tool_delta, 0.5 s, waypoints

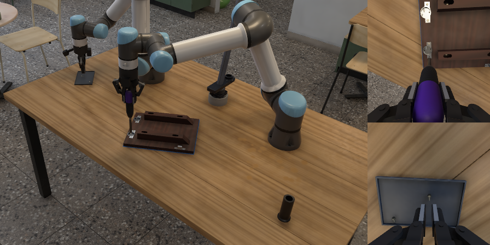R -516 1053 1934, 0 100 0, -14 0 99, 9. L -192 880 1380, -2 100 0, 99 2 -17, 31. Camera 1866, 2 59 81, 100 -4 0

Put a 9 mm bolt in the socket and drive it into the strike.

R500500500500500500501 L501500514500500500490
